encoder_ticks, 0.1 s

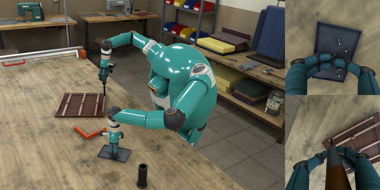R joints -30 82 48 133 87 -88 -6, 272 -442 152, 8 -2 -100, 81 59 5, 20, tips 0 -19 144, 12 18 145, -12 19 145. L joints 85 48 -78 96 -103 77 -61, 481 123 7, 0 0 -100, -63 -78 0, 7, tips 0 13 130, 12 -11 131, -12 -12 131. Torso joints 441. Base. Camera 951 1044 890, -49 -73 -47, -84 54 5
1710,2981,2590,3566,3040,1042,1985,20,0,-19,144,12,18,145,-12,19,145,3018,2594,1155,3138,881,2921,1350,7,0,13,130,12,-11,131,-12,-12,131,441,0,0,2048

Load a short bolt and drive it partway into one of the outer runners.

1707,2978,2571,3564,3026,1058,1982,5,0,9,129,12,-5,135,-12,-4,135,3016,2590,1154,3133,879,2919,1349,7,0,13,129,12,-11,130,-12,-11,130,440,0,0,2048
